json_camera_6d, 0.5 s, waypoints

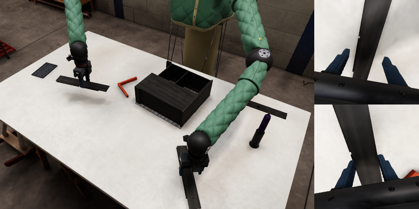R -405 -123 1354, -5 72 69, 27 -65 71, 49. L 142 290 1029, -5 70 71, 99 -3 11, 72. Base. Camera 1758, 0 -70 -71
{"right": {"position": [-0.405, -0.123, 1.354], "rotation": [-0.963, -0.219, 0.159, 0.265, -0.653, 0.709], "gripper": 0.049}, "left": {"position": [0.142, 0.290, 1.029], "rotation": [-0.097, -0.709, 0.698, 0.994, -0.032, 0.106], "gripper": 0.072}, "base": [0.000, 0.000, 0.000]}

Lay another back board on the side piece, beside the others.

{"right": {"position": [-0.319, -0.141, 1.338], "rotation": [-0.946, 0.182, -0.267, -0.319, -0.654, 0.686], "gripper": 0.039}, "left": {"position": [0.142, 0.290, 1.029], "rotation": [-0.097, -0.709, 0.698, 0.994, -0.032, 0.106], "gripper": 0.072}, "base": [0.000, 0.000, 0.000]}
